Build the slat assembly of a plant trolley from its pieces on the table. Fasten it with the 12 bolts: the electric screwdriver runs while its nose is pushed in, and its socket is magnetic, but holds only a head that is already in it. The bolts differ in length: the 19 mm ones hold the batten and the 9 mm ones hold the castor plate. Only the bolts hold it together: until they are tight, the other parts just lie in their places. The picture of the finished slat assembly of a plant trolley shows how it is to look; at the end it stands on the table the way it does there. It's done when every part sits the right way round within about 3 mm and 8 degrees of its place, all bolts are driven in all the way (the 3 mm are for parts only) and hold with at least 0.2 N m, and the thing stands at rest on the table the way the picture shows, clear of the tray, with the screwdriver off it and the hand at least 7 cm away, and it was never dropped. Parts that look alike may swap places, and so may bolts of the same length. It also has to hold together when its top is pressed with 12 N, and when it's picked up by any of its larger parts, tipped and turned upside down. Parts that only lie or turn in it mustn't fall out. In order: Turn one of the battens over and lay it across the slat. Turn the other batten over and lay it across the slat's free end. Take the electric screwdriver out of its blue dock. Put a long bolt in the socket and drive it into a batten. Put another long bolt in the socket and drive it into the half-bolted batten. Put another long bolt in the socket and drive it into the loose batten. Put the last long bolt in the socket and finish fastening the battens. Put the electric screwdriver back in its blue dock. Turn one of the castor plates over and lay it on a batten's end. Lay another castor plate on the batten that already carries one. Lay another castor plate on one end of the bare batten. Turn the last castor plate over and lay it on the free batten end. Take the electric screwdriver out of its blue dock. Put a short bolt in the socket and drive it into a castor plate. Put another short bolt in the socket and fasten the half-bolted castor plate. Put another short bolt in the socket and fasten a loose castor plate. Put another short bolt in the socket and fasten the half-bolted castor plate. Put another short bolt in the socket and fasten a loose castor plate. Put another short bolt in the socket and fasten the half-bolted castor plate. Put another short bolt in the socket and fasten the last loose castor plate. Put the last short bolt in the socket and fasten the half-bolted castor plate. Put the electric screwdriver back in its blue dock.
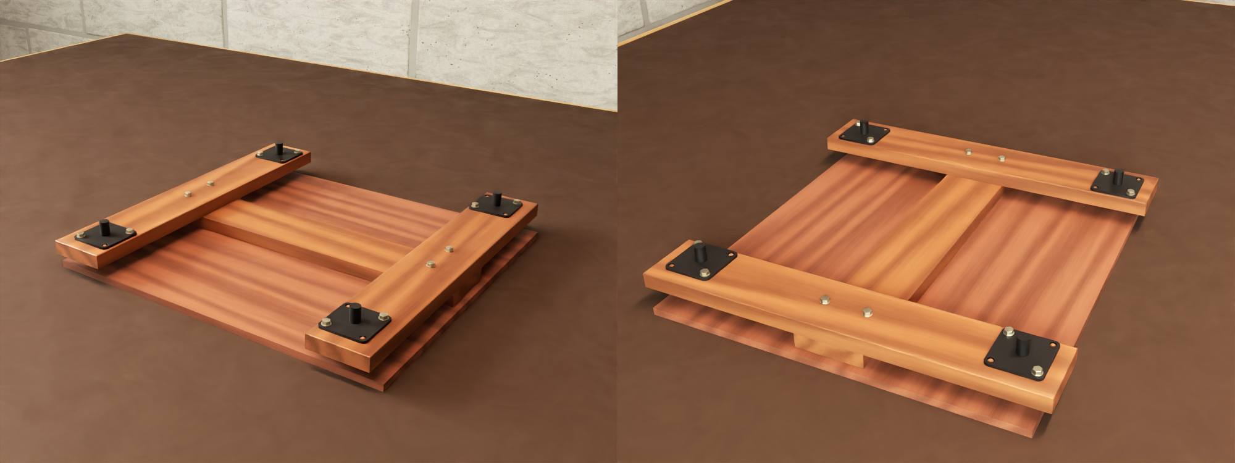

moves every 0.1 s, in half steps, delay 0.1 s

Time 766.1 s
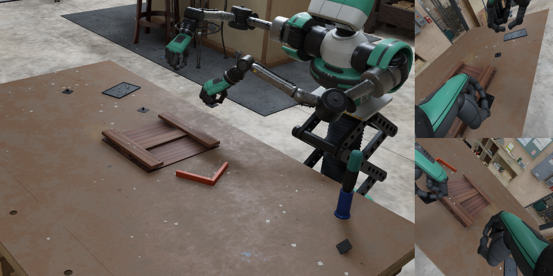C528 R483695760500600500443500418000t518536606i519558608m506543574r490540566l479539559e545665847 L515713723498598521600501502000t518465606i519446608m506456566r490458559l479459554e616692685

L496502500500500500500 B520485500
B526480500
B530476500
B533474499
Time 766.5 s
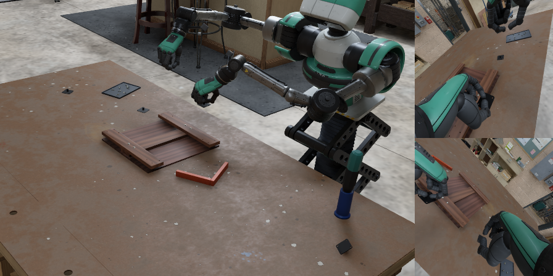C528 R474695760500600500443500418000t518536606i519558608m506543574r490540566l479539559e535665846 L506713722498598521600502502000t518465606i519446608m506456566r490458559l479459554e607692684

B534473499
B534473500
B532475500
B529478500
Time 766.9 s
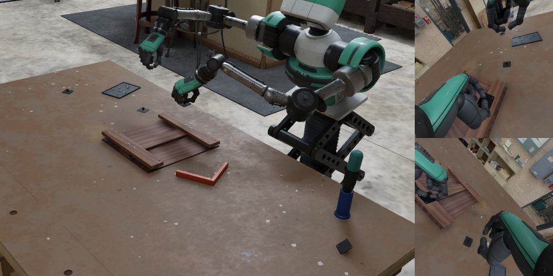C528 R458695760500600500443500418000t518536606i519558608m506543574r490540566l479539559e517665846 L490713722498598521600502502000t518465606i519446608m506456566r490458559l479459554e589692684

B524482500
B517487500
B510492499
Lt500497499
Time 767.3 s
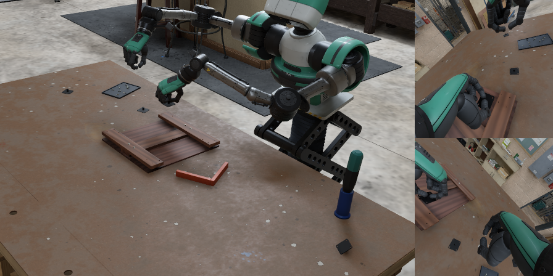C528 R442695759500600500443500418000t518536606i519558608m506543574r490540566l479539559e505665845 L474713721498598521600501502000t518465606i519446608m506456566r490458559l479459554e576692683

hold
hold
hold
hold
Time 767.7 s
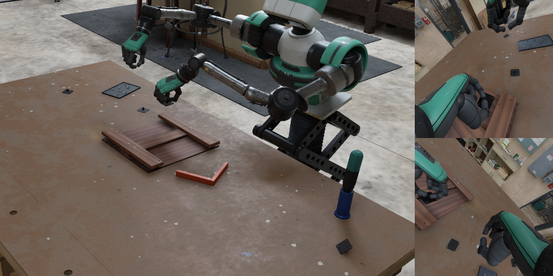C528 R442695759500600500443500418000t518536606i519558608m506543574r490540566l479539559e503665845 L473713722498598521600502502000t518465606i519446608m506456566r490458559l479459554e575692683

hold
hold
hold
hold
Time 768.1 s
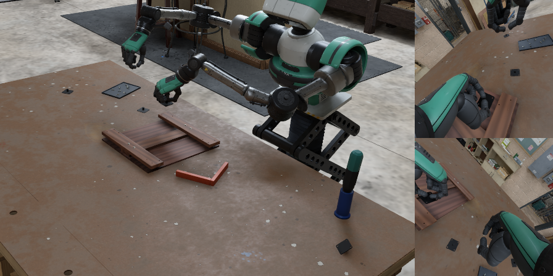C528 R442695759500600500443500418000t518536606i519558608m506543574r490540566l479539559e503665845 L473713722498598521600502502000t518465606i519446608m506456566r490458559l479459554e575692683

hold
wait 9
L500508500
L500522500e504496489
L501536498e508494484
